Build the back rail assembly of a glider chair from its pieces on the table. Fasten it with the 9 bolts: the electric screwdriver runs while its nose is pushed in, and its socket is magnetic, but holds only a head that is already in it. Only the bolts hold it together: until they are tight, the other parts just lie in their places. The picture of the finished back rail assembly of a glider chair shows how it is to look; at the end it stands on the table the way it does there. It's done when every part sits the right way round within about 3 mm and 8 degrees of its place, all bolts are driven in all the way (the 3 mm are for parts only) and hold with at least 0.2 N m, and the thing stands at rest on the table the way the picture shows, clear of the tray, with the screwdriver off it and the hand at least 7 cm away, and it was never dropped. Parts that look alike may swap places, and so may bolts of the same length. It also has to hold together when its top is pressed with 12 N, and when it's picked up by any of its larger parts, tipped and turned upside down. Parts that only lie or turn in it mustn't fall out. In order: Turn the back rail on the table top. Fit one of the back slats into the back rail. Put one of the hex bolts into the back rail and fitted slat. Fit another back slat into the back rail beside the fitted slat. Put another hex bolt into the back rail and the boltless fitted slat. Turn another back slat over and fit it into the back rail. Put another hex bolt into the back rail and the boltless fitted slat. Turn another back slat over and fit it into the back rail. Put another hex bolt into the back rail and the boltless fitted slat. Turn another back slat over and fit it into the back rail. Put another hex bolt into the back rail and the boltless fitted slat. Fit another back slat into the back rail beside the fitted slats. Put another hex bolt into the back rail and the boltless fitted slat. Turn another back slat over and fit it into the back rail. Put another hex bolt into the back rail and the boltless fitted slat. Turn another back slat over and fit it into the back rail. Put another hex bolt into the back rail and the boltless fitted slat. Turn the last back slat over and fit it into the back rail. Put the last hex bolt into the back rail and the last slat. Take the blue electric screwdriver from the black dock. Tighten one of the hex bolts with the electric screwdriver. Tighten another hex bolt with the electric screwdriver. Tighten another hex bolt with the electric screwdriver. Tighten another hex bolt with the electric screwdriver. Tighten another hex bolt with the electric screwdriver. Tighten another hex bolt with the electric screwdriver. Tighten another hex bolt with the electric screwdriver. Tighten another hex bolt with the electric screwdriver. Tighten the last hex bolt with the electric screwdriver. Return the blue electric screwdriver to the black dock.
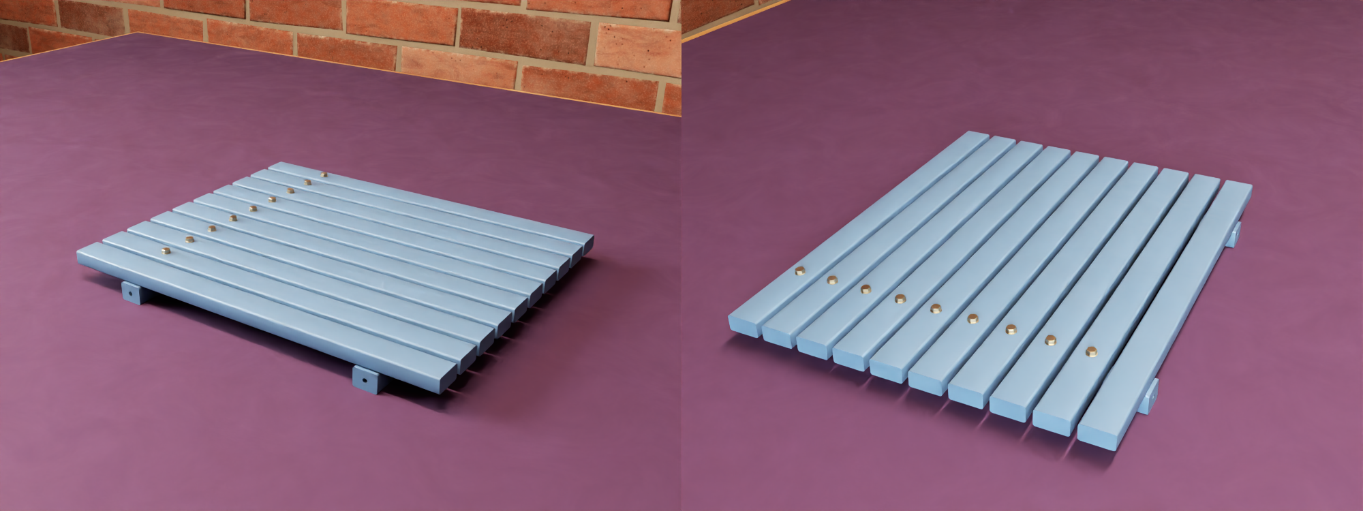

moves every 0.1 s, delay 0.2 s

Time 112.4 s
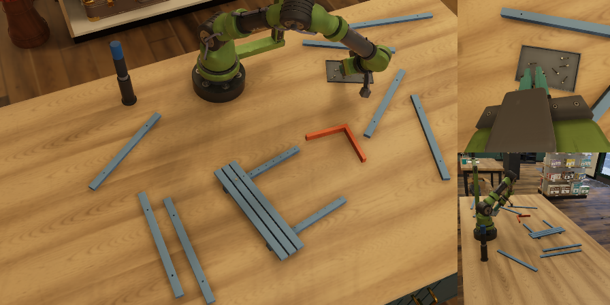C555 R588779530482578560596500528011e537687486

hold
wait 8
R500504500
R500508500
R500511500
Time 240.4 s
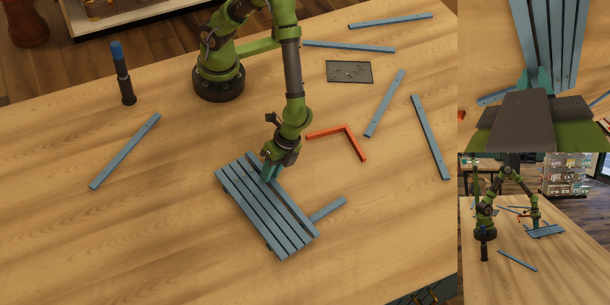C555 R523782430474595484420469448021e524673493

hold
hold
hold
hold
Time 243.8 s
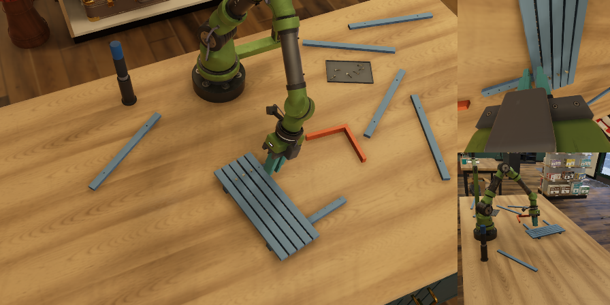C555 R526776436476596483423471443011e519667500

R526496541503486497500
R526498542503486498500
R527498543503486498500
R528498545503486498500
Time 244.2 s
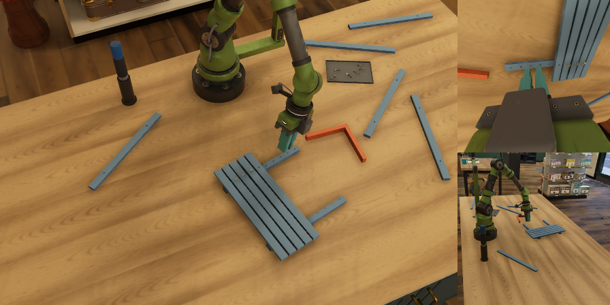C555 R537773453484597482435476428011e514663510

R527499545503486498500
R526499544504486498500
R527499543504486498500
R526501543504486498500
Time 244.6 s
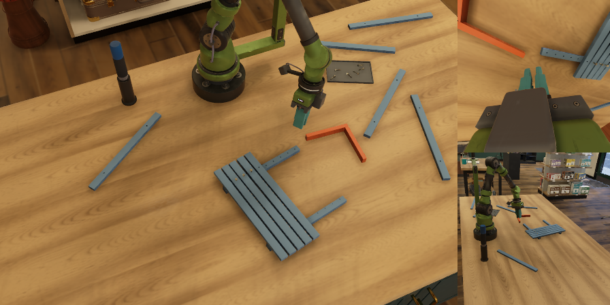C555 R549773473490598483452481414011e511661516

R526502543504486498500e502501502
R527501543504486499500
R527500543504486499500e508503500
R527501543504486499500
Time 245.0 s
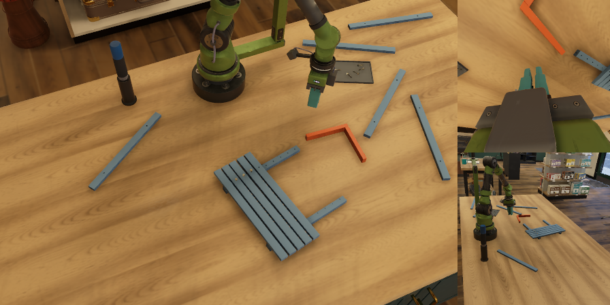C555 R561773492496599487472487405011e512661518

R526501542504486499500
R527501543504486499500e516506499
R527502544504486500500e519508494
R527503545504486500500
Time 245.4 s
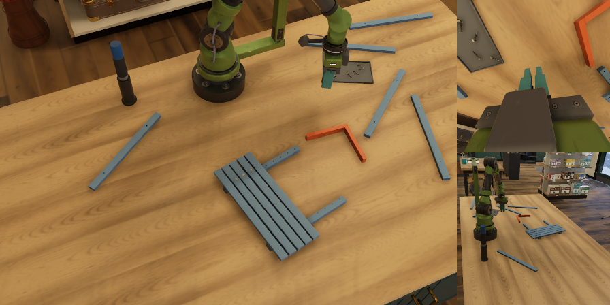C555 R573773512499600492494492401011e518663518

R525505543504487500500e524512497
R522509537504488500500
R517513527503491500500e523515494
R512515518502494500500
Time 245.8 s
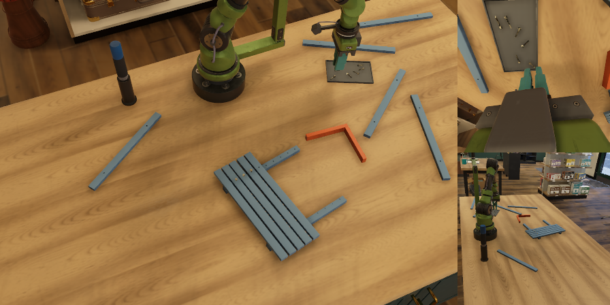C555 R584775531500600498514498401011e528668517

R507515509501497499500
R503512504
R501507500
R500503499
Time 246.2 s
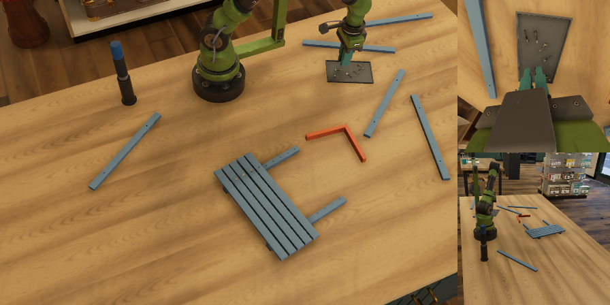C555 R589781538500600500522500402011e535673516

hold
hold
hold
hold
hold
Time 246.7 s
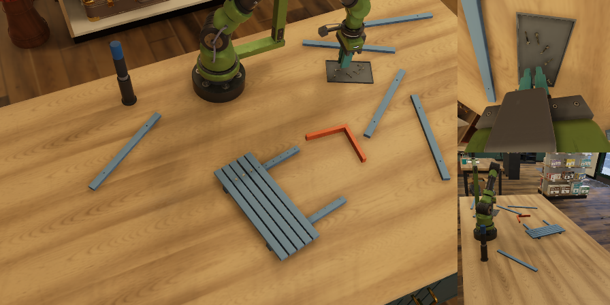C555 R589783538500600500522500402011e535673516

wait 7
R499501500
R496505498
R493508497
R494510497
R495511497
R497508498
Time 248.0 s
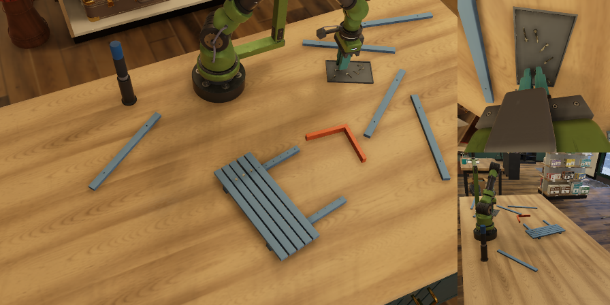C555 R587785537500600500522500402011e536674516

R499505500
hold
R500502500500500500496
hold
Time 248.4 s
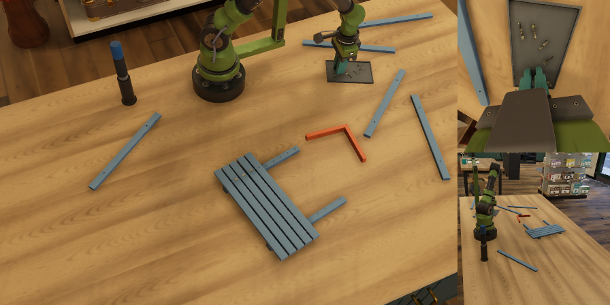C555 R586788536500600500522500402011e536674515

hold
hold
hold
hold
hold
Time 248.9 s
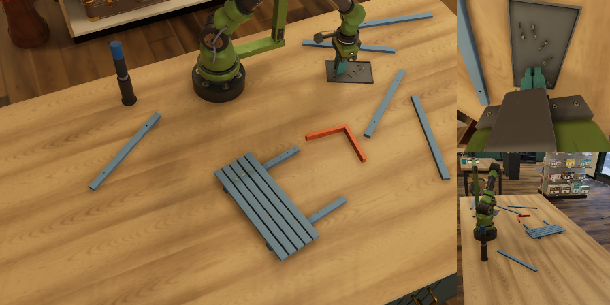C555 R586788536500600500522500402006e536674515

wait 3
R499501500
R499498500
R499492500
R501482500
R500475498500499500500
R496475490500495500500
R492478480500490500500
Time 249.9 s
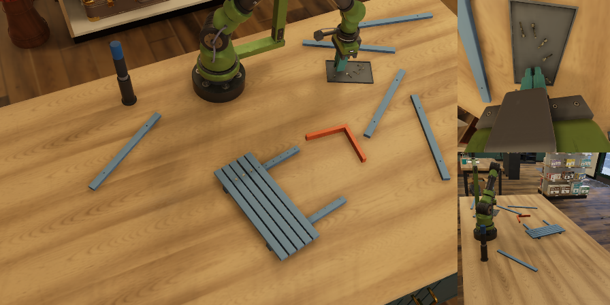C555 R586782536500600500522500403006e532671515

R486484470500484501500
R481490462500479501500
R478495458500476500500
R478499458500476500500
